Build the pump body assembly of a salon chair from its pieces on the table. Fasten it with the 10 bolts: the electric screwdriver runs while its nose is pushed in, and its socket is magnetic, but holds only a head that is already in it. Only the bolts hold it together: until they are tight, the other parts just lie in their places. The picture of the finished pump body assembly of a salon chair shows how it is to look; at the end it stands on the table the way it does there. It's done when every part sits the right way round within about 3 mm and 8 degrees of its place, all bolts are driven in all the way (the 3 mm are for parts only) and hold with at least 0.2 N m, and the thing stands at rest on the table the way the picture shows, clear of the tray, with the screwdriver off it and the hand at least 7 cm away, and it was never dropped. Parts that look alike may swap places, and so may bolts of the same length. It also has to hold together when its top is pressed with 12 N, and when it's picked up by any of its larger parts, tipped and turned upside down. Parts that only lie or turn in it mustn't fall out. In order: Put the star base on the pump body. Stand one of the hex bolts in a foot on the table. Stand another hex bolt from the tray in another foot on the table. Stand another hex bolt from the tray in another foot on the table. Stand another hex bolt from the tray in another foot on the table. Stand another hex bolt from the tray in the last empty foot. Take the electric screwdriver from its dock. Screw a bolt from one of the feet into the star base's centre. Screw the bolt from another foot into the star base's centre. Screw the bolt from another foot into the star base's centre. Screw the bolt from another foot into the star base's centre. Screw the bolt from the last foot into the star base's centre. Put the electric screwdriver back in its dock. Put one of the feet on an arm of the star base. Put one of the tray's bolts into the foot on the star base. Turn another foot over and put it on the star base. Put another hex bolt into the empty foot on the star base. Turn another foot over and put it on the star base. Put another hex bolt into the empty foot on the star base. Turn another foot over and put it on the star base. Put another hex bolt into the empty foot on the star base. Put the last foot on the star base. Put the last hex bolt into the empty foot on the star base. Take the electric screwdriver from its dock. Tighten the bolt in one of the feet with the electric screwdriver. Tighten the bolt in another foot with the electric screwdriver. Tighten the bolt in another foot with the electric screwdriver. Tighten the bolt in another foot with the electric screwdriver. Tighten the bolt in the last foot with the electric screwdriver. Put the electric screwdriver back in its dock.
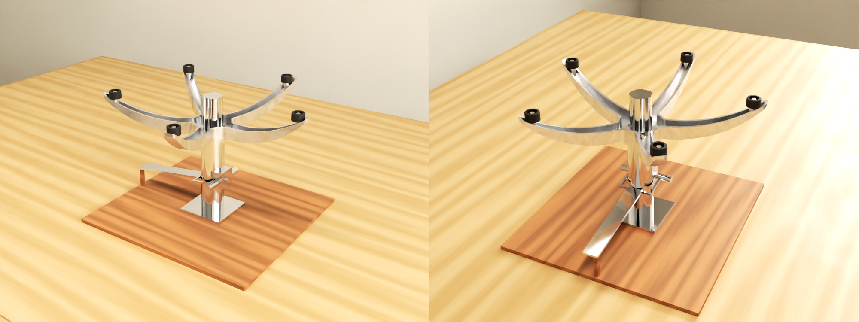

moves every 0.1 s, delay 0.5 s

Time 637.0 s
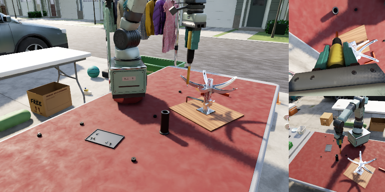C523 R550535467500600502463498593034e505455530

R536500538500496500500
R535500540500496500500
R531502537499496500500
R527507534e513504513
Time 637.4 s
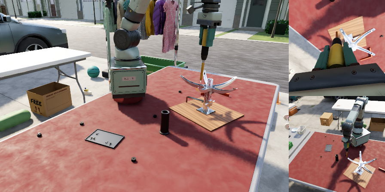C523 R567535479500600502457498590034e510457533

R520513526500498500500
R513519517500498500500
R506523509
R502526505
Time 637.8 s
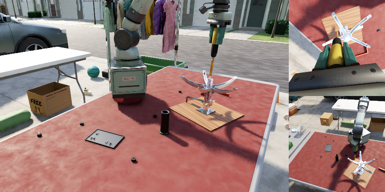C523 R583535495499600501452498588034e516458537

R499526501
R499522500
R500517499
R500512500
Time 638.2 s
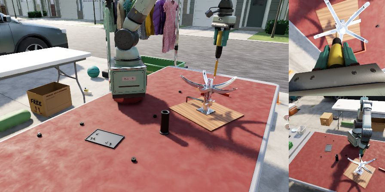C523 R591540507499600501449499586034e521460541

R500507500
hold
hold
hold
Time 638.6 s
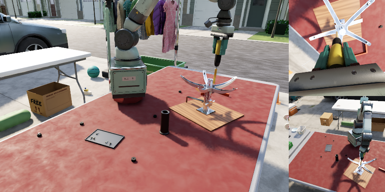C523 R592551508499600501448499586034e524462541

hold
hold
hold
hold
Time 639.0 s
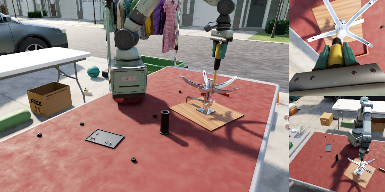C523 R592554508499600501448499586034e525463541

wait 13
R499500501
R499500502
R499500503
R499500502
R499501502
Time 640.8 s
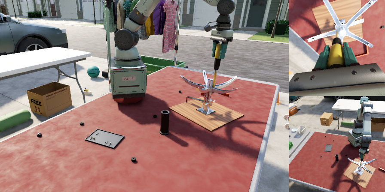C523 R592554508499600501448499586034e525463541

hold
R500500501
hold
hold
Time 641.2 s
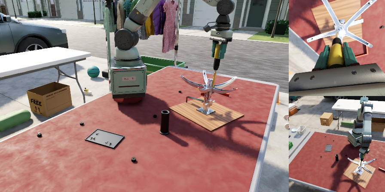C523 R591555509499600501448499586034e525463541

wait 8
R499499500
R499500500
R499500500
hold
hold
hold
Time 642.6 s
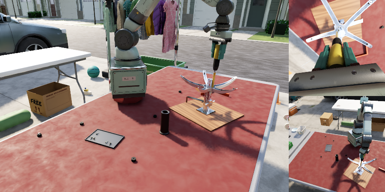C523 R591555509499600501448499586034e525463541

hold
hold
hold
hold
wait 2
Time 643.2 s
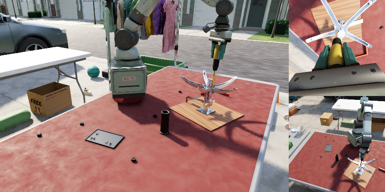C523 R591556509499600501448499586034e525462541

R500500500
R500502500
R500503500
R500503500
R500502500
R500502500
R500502500
R500502500
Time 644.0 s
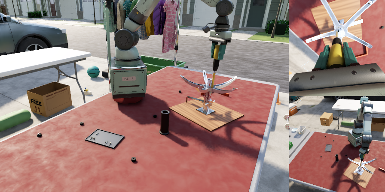C523 R591556509499600501448499586034e525463541

R500502500
R500499500
hold
hold
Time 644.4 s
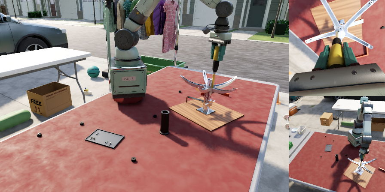C523 R591558509499600500448499586034e525463541

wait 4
R500501500
R500503500
R500505500
R500506500
hold
hold
hold
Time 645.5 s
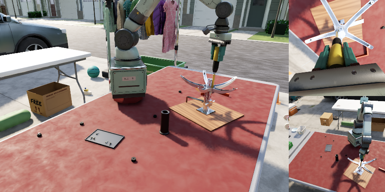C523 R591558509499600500448499586034e526463541

R499505500
hold
hold
hold
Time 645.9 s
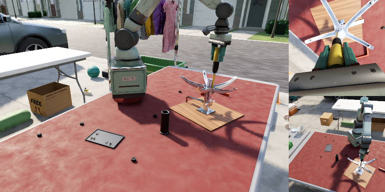C523 R591559509499600501448499586034e526463541

R500505500
hold
hold
hold
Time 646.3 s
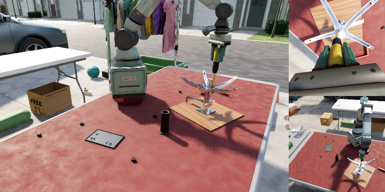C523 R591559509499600501448499586034e526463541

R499505501
hold
R500505500
R500505500
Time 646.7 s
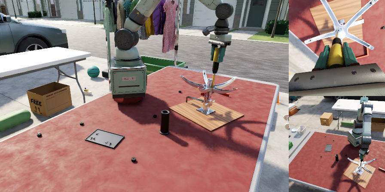C523 R591559509499600501448499586034e526463540

hold
hold
hold
R499505500
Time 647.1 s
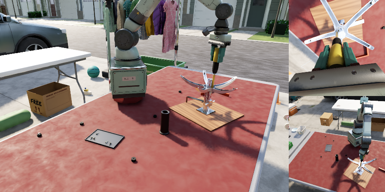C523 R591559509499600500448499586034e526463541

hold
R500505500
hold
R500505501
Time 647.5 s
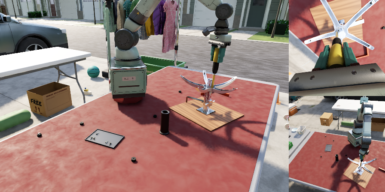C523 R591560509499600501448499586034e526464541

hold
R499505500
R499505500
hold
